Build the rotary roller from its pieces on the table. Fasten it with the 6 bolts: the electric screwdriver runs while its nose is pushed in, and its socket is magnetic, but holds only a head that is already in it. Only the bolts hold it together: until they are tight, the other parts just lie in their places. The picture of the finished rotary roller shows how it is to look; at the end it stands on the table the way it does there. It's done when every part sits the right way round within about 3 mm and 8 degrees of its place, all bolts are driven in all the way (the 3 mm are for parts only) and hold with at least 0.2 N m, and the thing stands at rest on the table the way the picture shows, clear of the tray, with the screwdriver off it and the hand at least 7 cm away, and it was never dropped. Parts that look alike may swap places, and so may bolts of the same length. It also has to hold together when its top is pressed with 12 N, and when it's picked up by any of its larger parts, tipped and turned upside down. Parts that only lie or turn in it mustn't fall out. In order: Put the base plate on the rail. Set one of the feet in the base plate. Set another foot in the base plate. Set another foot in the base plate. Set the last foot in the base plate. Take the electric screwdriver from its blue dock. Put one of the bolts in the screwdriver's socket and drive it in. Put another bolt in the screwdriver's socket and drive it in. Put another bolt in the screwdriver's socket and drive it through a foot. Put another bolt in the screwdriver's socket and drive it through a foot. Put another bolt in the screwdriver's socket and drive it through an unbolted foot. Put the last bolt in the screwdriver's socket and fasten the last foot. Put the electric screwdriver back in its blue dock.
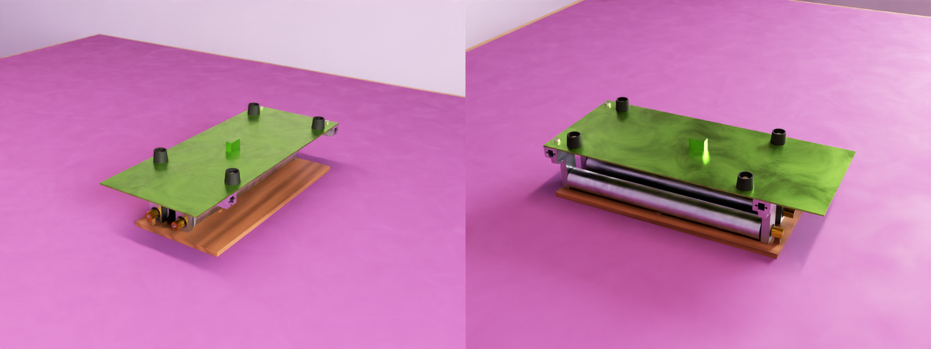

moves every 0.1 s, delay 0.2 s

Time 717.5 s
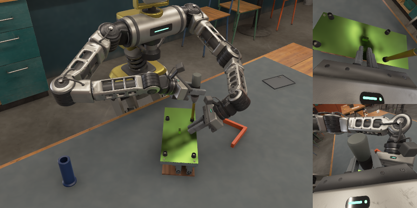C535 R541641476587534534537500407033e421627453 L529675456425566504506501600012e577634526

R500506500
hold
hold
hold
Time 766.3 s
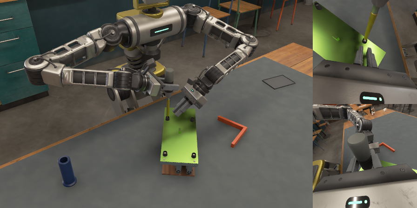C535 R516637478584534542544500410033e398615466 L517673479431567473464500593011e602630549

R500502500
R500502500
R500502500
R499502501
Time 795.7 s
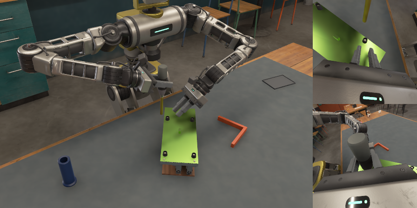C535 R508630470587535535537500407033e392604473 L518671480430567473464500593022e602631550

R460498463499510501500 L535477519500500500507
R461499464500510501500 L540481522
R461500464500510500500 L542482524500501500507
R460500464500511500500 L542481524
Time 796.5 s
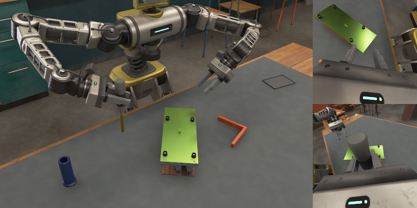C535 R473628440593536506507500400033e383587494 L547651495431567472463501593050e613621576

R459497467500512500500 L535487518
R458498469500512500500 L527490513
R457499470500512499500 L519494509
R458500473500511499500 L511497505
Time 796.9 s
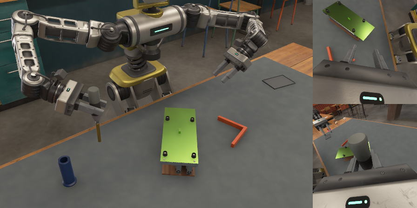C535 R455627426593536490490500401033e382586497 L564644504431567472463501593050e614616590

R461501477500510499500
R468503482500509500500 L501500500
R476505487500507500500 L500500500
R485506491500504500500
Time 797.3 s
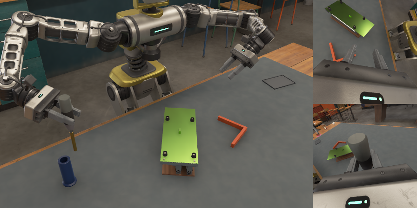C535 R437627414591534475474500404033e382587497 L570643506431567472463501593050e614615593

R493505495499502500500
R498504498
hold
hold
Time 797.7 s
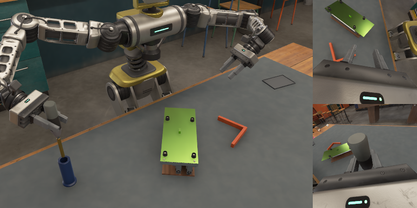C535 R429629410589534469467500406033e382589496 L570642506431567472464501593050e614615593

hold
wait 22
R500501501
R500502501
R500505501500500499500
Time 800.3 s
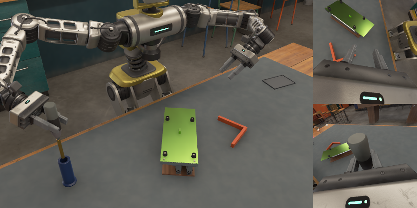C535 R429630410589534469467499406033e382589496 L570643506431567472464501593050e614615593

R500510501
R499518501
R499524501
R499530501
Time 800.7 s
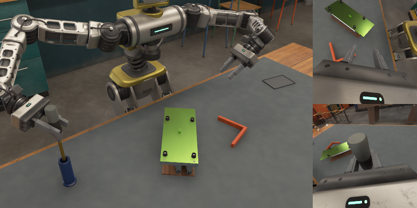C535 R429635411589534469467500406033e382591495 L570643506431567472464501593050e614615593

R500533500501500500500
R500534500
R501533500
R500528500
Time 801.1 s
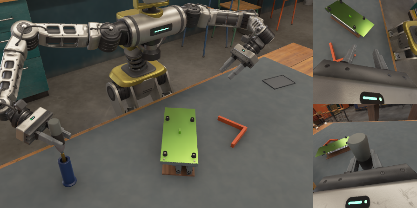C535 R429647411589533469467501406033e382594492 L570643506431567472464501593050e614615593

R500521500
R499513500
R500506500
R500502500
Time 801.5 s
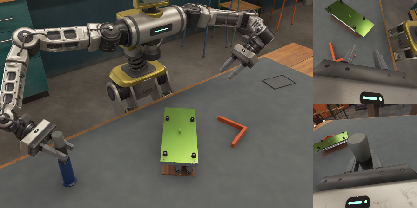C535 R429658410589533469467501406033e383599488 L570643506431567472464501593050e614615593

hold
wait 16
R501503500500500500537
hold
hold
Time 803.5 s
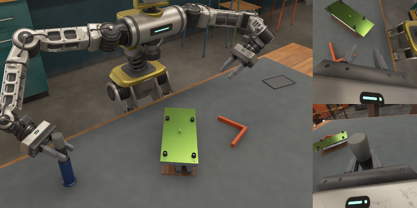C535 R429658410589533469467500406033e384599487 L570643506431567472464501593050e614615593

hold
R498498501
R494496502
R488493504
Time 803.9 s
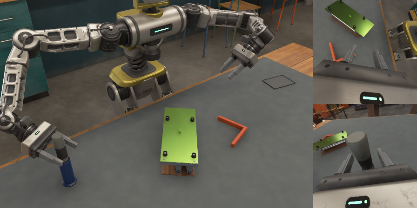C535 R429659410589533469467500406070e384599487 L570643506431567472464501593050e614615593

R481489506
R475487508
R474487509
R477488508
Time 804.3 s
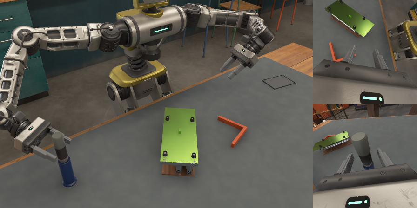C535 R423655413589533469467500406070e383598489 L570643506431567472464501593050e614615593

R483491506
R489495504
hold
hold
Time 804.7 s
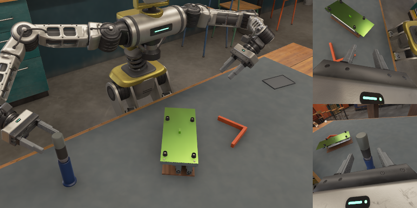C535 R414651416589533469467500406070e382595493 L570643506431567472464501593050e614615593

hold
hold
hold
hold
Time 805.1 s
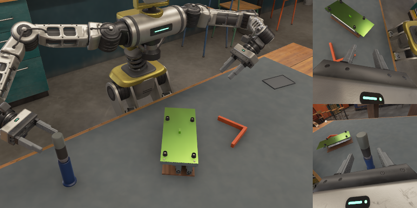C535 R414651416589533469467500406070e382595493 L570643506431567472464501593050e614615593

hold
hold
hold
hold
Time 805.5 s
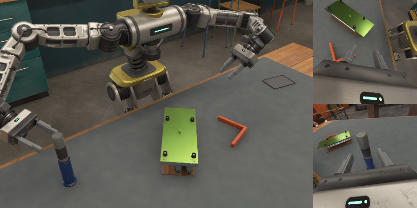C535 R414651416589533469467500406070e382595493 L570643506431567472464501593050e614615593

done
